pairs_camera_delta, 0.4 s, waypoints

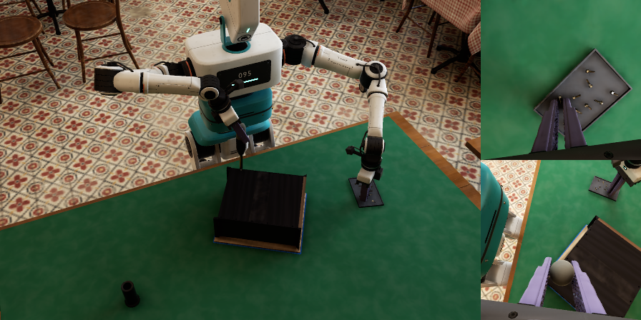R 9 -85 1646, 40 53 75, 37 65 -66, 34. L 469 138 1800, 5 72 69, 51 -62 60, 9. Base. Camera 2160, -2 -70 -71

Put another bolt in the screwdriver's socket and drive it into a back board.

R: position x=+0 y=+3 z=+2 grip=-33 | L: position x=+1 y=+1 z=+2 grip=+1 | base forward=+0 left=+0 turn_left=+0.0
